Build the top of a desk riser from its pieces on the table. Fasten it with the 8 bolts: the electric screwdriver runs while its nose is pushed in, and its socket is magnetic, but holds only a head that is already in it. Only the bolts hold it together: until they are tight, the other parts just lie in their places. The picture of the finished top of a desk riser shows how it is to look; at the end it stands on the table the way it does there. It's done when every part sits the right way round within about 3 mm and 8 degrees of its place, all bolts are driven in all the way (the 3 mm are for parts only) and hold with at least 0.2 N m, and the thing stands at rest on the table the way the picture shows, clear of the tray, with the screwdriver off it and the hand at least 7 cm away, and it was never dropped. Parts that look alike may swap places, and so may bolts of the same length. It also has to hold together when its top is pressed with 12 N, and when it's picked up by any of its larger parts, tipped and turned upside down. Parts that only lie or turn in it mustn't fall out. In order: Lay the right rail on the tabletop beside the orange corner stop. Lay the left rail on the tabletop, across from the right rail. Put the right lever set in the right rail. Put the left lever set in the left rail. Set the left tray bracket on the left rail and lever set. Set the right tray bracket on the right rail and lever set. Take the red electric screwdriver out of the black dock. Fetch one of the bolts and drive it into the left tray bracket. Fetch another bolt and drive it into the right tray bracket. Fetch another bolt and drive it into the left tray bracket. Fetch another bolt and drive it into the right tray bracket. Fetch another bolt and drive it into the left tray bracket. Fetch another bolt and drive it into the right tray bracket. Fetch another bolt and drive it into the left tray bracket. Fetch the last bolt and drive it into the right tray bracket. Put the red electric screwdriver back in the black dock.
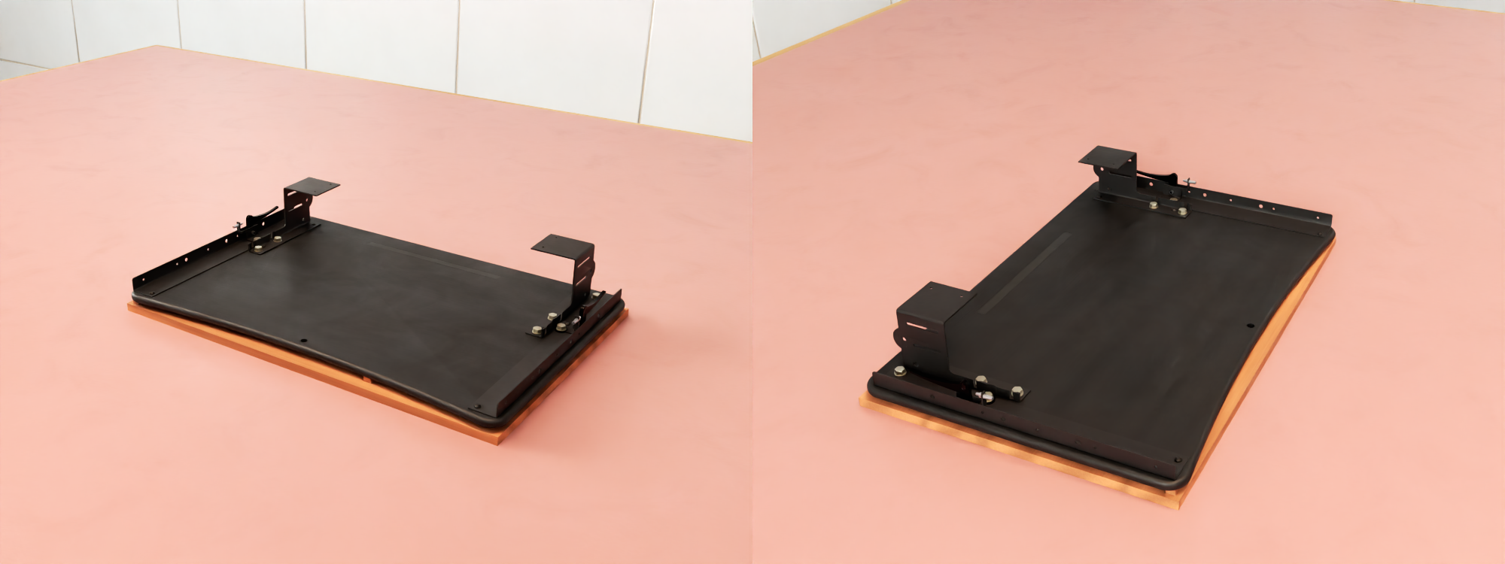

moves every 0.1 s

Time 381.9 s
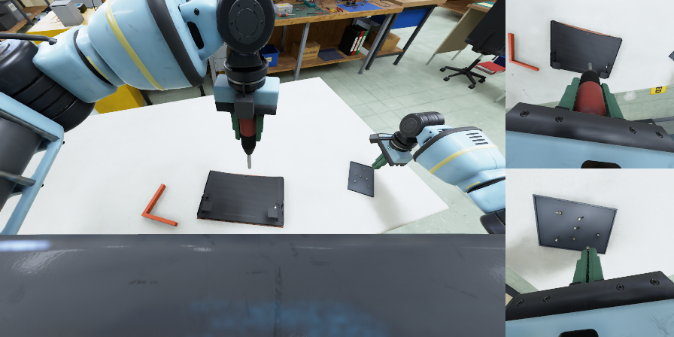C556 R623636345500600501500499600002e626575268 L499570321500600499599499489036e425532306 E500556

R500486500
R500491500
hold
hold
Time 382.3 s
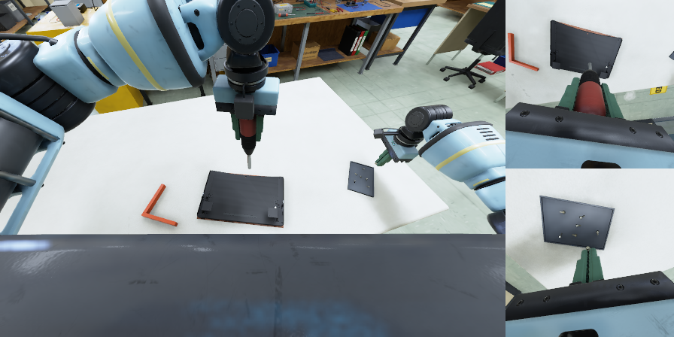C556 R623631345500600500500500600002e627573268 L499571321500600499599499489036e425532306 E500556

hold
hold
hold
hold
R500500500
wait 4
R499500501500497499500
R498500502500493498500
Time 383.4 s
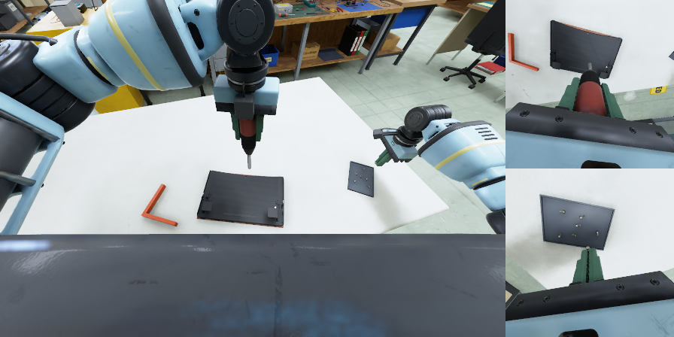C556 R623631345501600500498500600002e627573268 L499571321500600499599499489036e425532306 E500556

R497500503501488496500
R496499504502483494500
R495499505503478493500
R494499507503475492500
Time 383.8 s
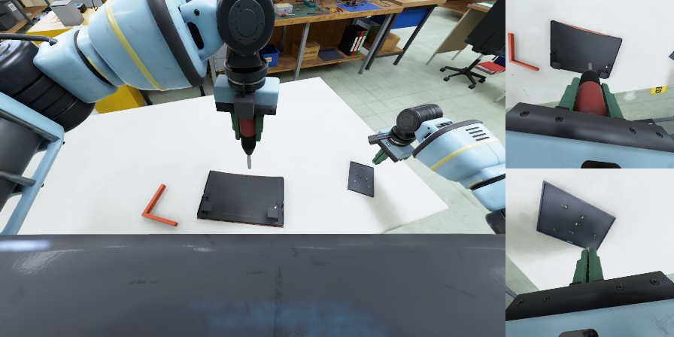C556 R621631347510599505468498595002e627573268 L499571321500600499599499489036e425532306 E500556

R494500507502475491500
R493500507502475491500
R491500506502474491500
R490500506502474491500
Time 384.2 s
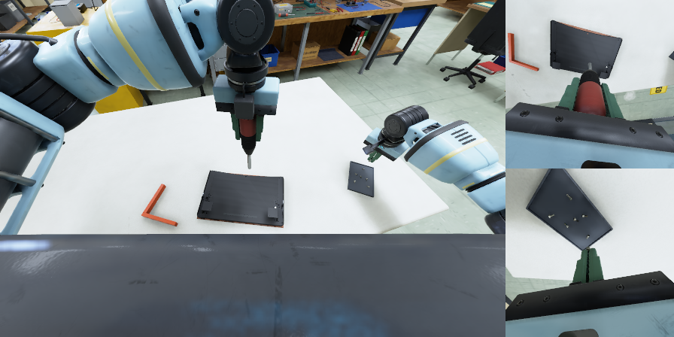C556 R617631350520597514434503575002e627573268 L499571321500600499599499489036e425532306 E500556

R490500506502474491500e503496500
R488500506501474491500
R488499506501474491500
R487499507501474491500
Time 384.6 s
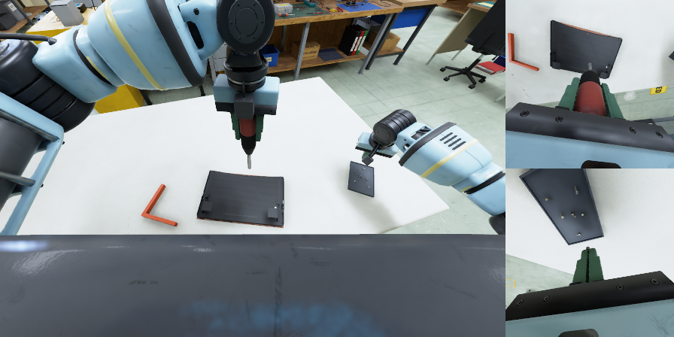C556 R612631353525593525411513543002e627572268 L499570321500600499599499489036e425532306 E500556

R487500506501475491500
R486499506501475490500
R484499505501475490500
R482499505501475490500
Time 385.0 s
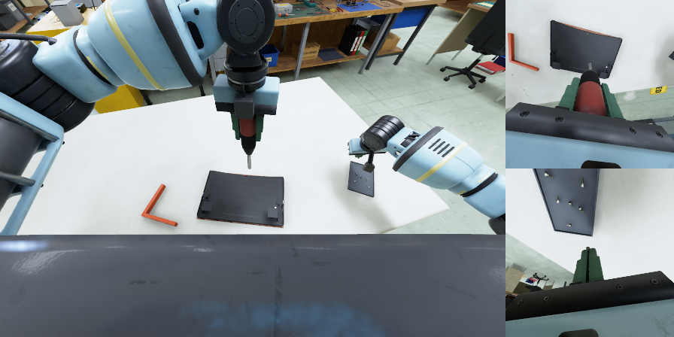C556 R605630356527589537404527507002e627572268 L499570321500600499599499489036e425532306 E500556

R481499505501475489500
R481499504501475489500
R480498504501476489500e499496503
R480499504501476489500
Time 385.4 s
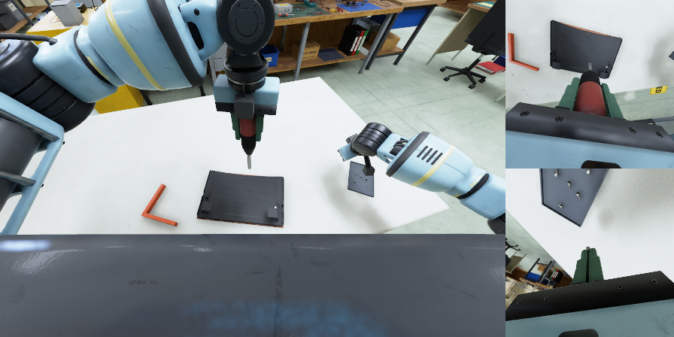C556 R598630358527584547412541476002e627572269 L499570321500600499599499489036e425532306 E500556

R479499503501476489500
R479500501501476488500
R478498500502476488500
R476498499502476488500
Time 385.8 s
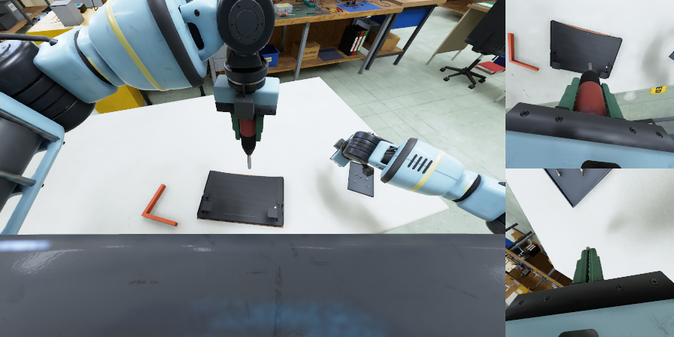C556 R587630358521578559440558445002e626571270 L499571321500600499599499489036e425532306 E500556

R475499498503476487500
R477500498503477488500
R486500498501486493500
hold
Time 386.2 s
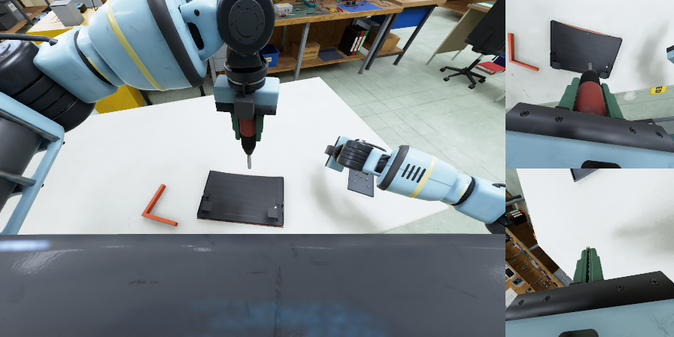C556 R579629358515574566464566434002e626572270 L499571321500600499599499489036e425532306 E500556

hold
R500500500500500500500
hold
R499500500500499499500
R491500499501492495500
R480499497503482490500e499497504
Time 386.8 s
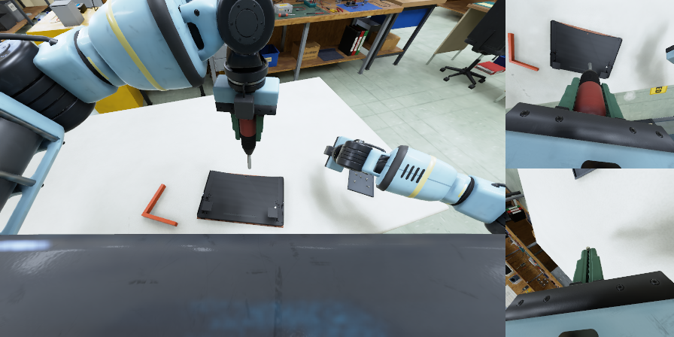C556 R577629358514573567470568432002e626572271 L499571321500600499599499489036e425532306 E500556

R473499496504477487500
R471499494504477487500
R470499492505477487500
R471499491506477486500
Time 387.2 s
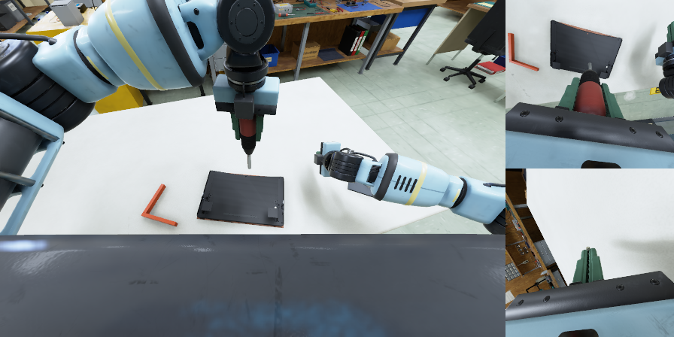C556 R565629355503567575509574433002e625571272 L499570321500600499599499489036e425532306 E500556

R471499491506477486500
R470498490507477486500
R469498488507477486500
R469499487507477486500e495499507
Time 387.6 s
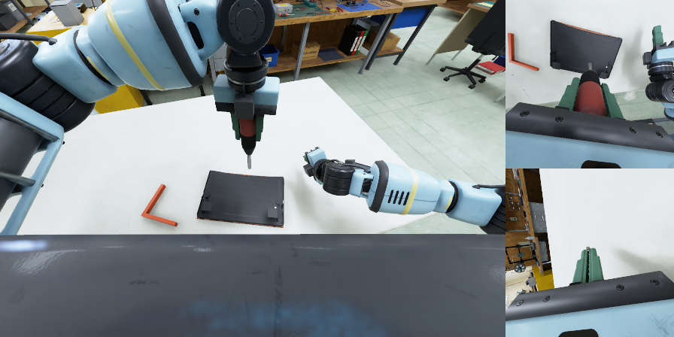C556 R553628351491560579542574448002e623572274 L499570321500600499599499489036e425532306 E500556

R469499487509478486500 Le500496500
R470499486510479486500
R470499483510479487500
R470498481511479487500
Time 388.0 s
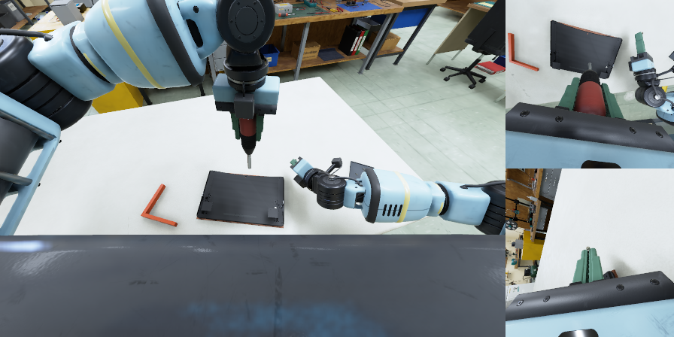C556 R538627344474551582573565482002e621572276 L499570320500600499599499489036e425531306 E500556

R469499480512479486500
R469499480512479486500e491501507
R469498479513480487500 L500502500
R470495478514481488500 L500505499
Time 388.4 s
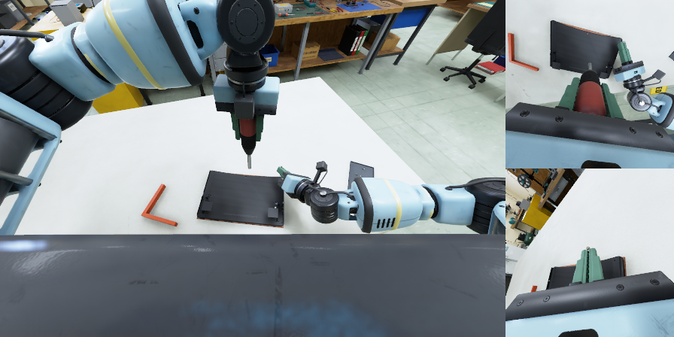C556 R526627336461544581585550514002e617574279 L499570321500600499599499489036e425531306 E500556

R471493475515481488500 L500510499
R472490474516481488500e492499508 L501513500
R473490473517482489500 L501517499
R474491474517483489500 L500518499
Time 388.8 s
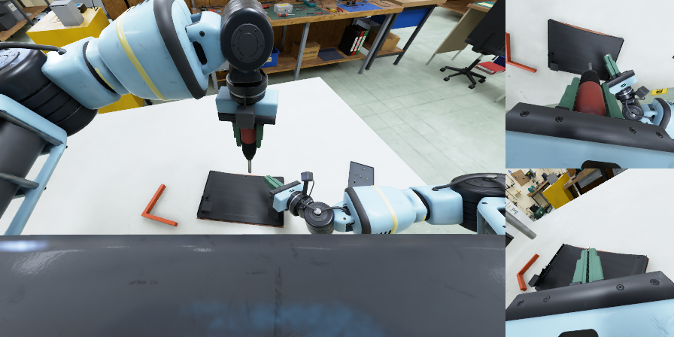C556 R511623323443533576582523552002e614574282 L499577320500600498599499489036e424535306 E500556

R475494478514484490500 L500516500
R476496485512487492500 L500513500
R479499493508491495500 L500508500
R484501501504495497500e486498510 L500504500
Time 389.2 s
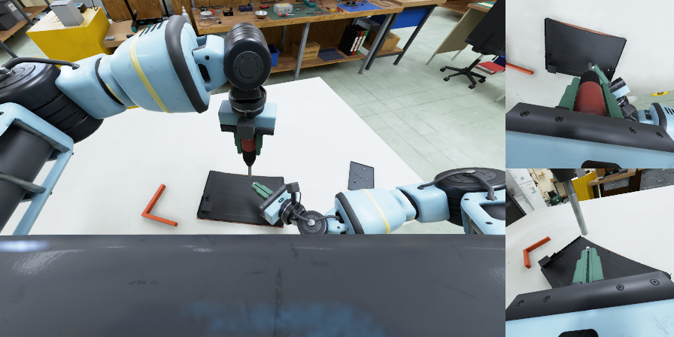C556 R501621316433527569572502569002e608575285 L499583320500600499599499489036e424539306 E500556

R490502504502498498500 L500502500
R494502504
hold
R499500501
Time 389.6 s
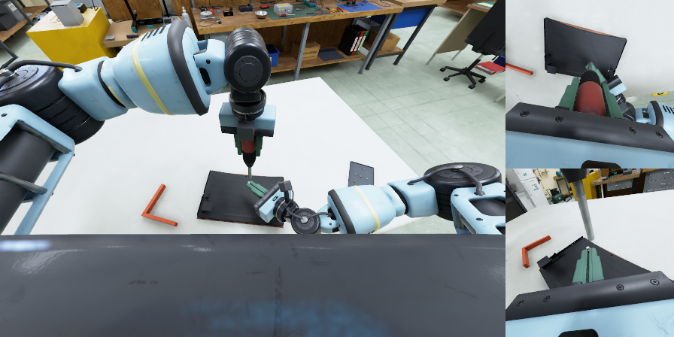C556 R498622318432527568571500571002e605575288 L499584320500600499599499489036e424539306 E500556

hold
hold
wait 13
L500499499500497500500
L499500498500492500500
